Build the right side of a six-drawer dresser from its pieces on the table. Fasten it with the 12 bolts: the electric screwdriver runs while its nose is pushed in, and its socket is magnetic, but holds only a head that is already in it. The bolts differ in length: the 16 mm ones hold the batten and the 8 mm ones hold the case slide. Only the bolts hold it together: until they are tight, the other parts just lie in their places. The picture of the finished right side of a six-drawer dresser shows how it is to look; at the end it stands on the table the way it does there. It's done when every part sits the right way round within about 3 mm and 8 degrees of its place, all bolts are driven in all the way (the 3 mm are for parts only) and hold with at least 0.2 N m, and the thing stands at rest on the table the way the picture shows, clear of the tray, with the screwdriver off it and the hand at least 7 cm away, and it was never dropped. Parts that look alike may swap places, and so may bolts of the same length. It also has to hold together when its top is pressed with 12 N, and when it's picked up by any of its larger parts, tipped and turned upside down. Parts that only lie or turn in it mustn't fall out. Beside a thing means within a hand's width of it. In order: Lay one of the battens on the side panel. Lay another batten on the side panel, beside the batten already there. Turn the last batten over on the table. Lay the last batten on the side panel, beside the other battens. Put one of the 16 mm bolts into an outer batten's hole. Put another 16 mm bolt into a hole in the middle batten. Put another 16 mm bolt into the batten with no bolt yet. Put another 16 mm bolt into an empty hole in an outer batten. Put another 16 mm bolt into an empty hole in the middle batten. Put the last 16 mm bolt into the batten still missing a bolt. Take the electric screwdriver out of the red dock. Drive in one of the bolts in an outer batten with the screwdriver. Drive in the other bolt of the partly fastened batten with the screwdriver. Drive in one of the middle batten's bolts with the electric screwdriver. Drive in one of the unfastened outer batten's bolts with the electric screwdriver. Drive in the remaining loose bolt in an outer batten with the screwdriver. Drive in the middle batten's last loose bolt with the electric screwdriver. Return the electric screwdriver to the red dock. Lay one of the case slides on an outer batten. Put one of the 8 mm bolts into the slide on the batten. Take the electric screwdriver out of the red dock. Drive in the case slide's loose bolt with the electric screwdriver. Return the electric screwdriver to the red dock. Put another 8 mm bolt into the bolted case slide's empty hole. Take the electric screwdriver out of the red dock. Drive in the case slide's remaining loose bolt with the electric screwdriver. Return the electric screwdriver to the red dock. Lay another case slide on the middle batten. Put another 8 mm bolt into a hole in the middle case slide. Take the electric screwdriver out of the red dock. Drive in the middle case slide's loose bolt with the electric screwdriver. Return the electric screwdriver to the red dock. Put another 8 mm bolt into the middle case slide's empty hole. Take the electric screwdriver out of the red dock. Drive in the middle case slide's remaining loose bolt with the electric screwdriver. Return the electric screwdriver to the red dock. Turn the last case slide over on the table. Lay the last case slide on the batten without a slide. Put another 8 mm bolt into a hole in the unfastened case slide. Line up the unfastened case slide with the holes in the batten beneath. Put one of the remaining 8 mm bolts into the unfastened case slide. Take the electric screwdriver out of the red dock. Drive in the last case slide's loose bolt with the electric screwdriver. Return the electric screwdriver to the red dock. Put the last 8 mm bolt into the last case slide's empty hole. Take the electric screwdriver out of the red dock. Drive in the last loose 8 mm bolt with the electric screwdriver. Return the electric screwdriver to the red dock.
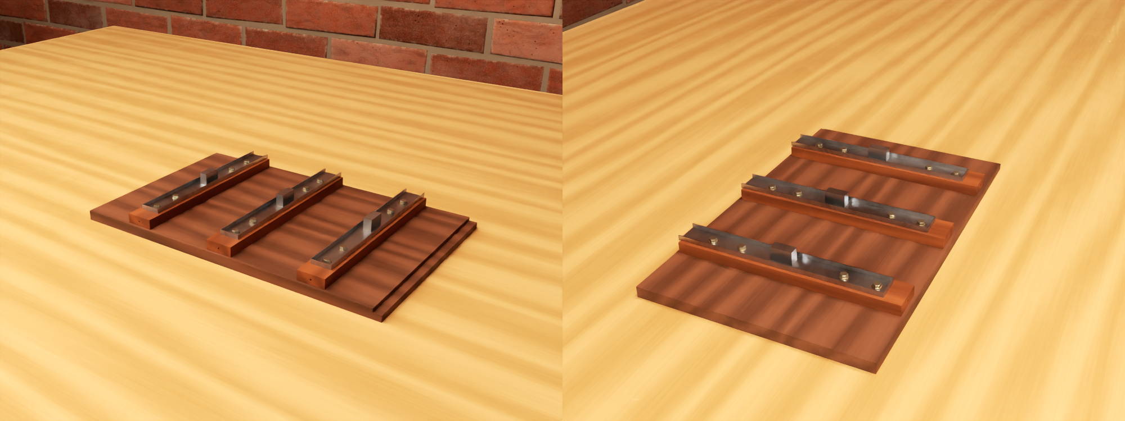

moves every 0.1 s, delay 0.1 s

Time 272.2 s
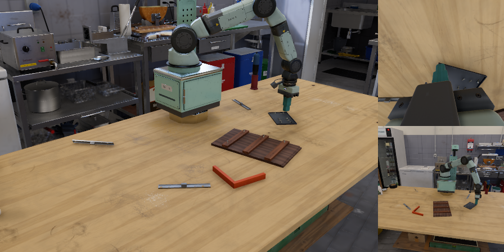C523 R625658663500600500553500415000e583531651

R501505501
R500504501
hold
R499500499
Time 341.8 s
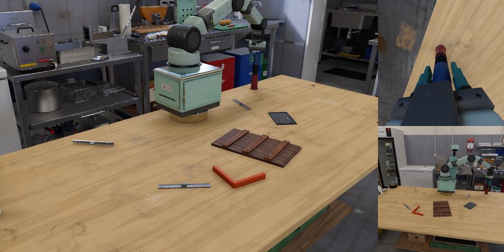C523 R604625768500600500598500479050e556531711

R500499500500500500460
R500500500500500500460
R500500500500500500460
R500500500500500500490
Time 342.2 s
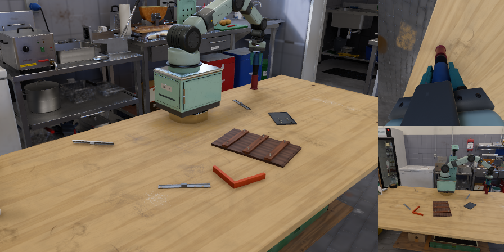C523 R604624768500600500598500479036e556531711

R500500500500500500490
R500500500500500500490
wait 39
Re504501496
hold
R500496500e506499493
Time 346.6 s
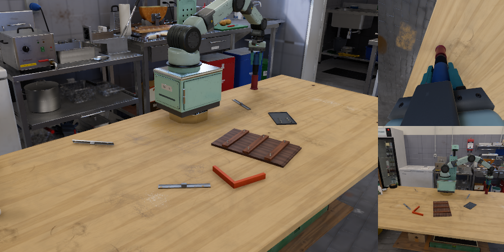C523 R604624768500600500598500479036e557531710

R500487500
R500473500
R500457501
R500448500
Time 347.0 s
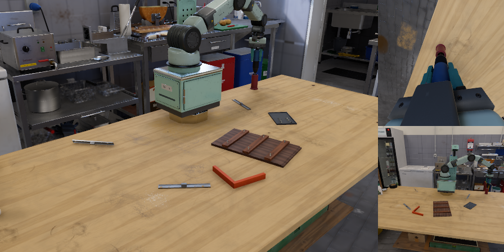C523 R604614768500600500598500479036e557526707

R502445497500501500500
R504449488500502501500
R505459475500504501500
R505466463500506500500
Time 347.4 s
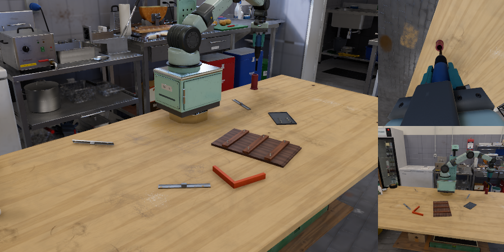C523 R605593762499600500597500476036e555516700

R505474456500507499500
R506478452500508500500
R506482451500508501500
R506485447499509500500
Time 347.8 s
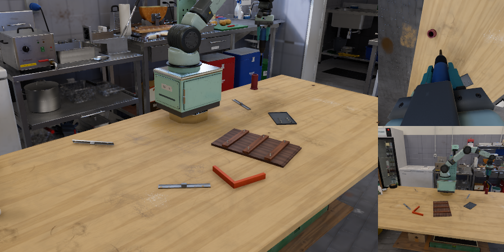C523 R607583742500600500594500465036e551502687

R503490445499509500500
R501492444500509500500
R500493445500510500500
R499494448500510500500
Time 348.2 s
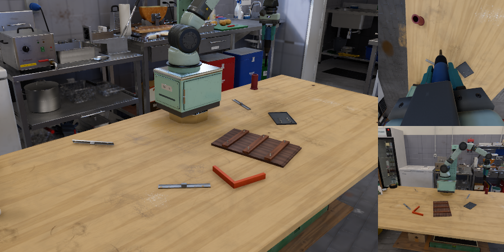C523 R608580718500600500588500452036e546492673

R498495448500510500500
R496495447499510500500
R494495448499511501500
R492495448500512501500
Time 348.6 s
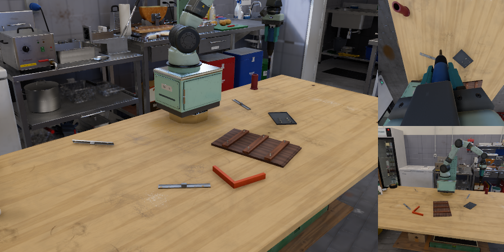C523 R607578695500600500579500439036e539486663

R490494449500511500500
R488493449499511500500
R486494451499512500500
R483496450500513500500
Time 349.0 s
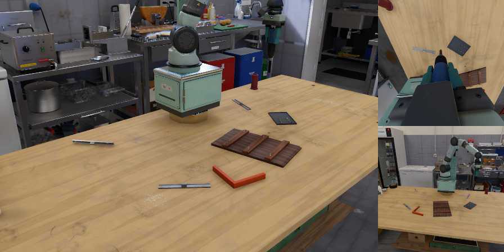C523 R602576673500600500567500426036e531481655

R481500450500514500500
R479503450500514500500
R479503451500515501500
R479502451499515501500
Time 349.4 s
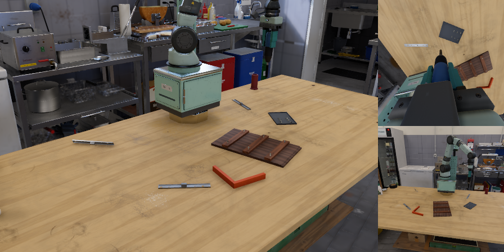C523 R594577654500600500552500415036e524479651

R478504452499515500500
R476507453500516500500
R475509453500517500500
R475511453499517500500
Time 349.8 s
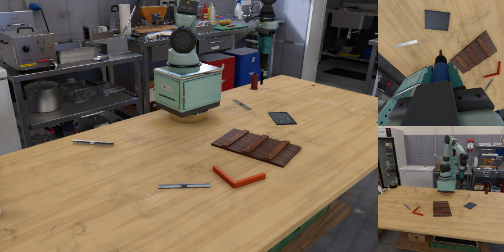C523 R582581630500600500527500404036e516477646

R477513455499516500500
R478517456500516501500
R478524458500516501500
R481529463500515500500
